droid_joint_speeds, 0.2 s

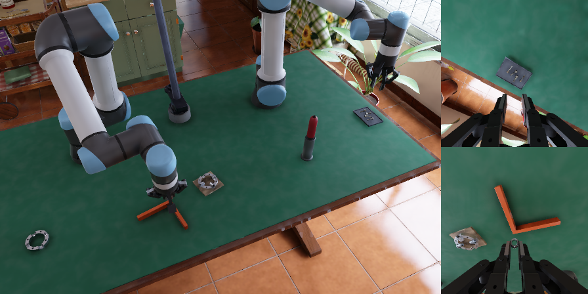R joints 9 16 103 101 85 15, 509 -192 878, -32 3 -95, -11 -99 0, 12. L joints -66 -2 118 116 90 -125, 363 766 938, 0 0 -100, -86 -50 0, 26. Camera 1264 -282 1825, -66 25 -71, 38 92 -4

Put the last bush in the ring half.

[0.32, 0.37, -0.49, -0.67, -0.10, -0.12, 0.91, 0.00, 0.00, 0.00, 0.00, 0.00, 0.00, 0.70]
